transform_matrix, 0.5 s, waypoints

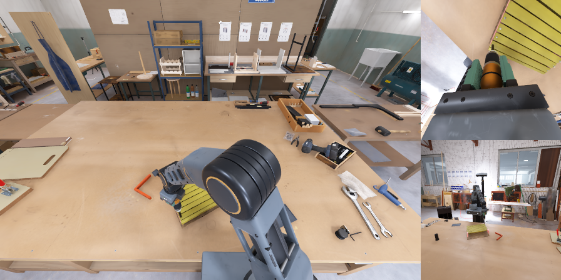R 363 330 1005, 7 14 -99, 91 -42 0, 35. Base. Camera 25 168 1620, 76 1 -65, 1 -100 0
matrix: 0.418 0.906 0.069 0.363 0.894 -0.423 0.144 0.330 0.160 0.002 -0.987 1.005; gripper: 0.035
base: 0.000 0.000 0.000

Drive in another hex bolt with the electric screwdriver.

matrix: 0.418 0.906 0.069 0.363 0.894 -0.423 0.144 0.330 0.160 0.002 -0.987 1.000; gripper: 0.024
